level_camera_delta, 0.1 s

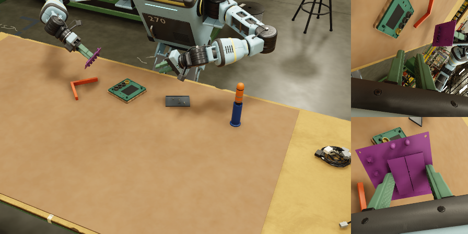R -379 989 1625, 76 57 -31, 23 -68 -70, 53. L -53 988 1529, -79 51 34, -55 -84 -3, 18. Base. Camera 1161, 1 64 77, 100 -2 0

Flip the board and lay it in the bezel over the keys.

R549489486490500483487 L484500502516496514499
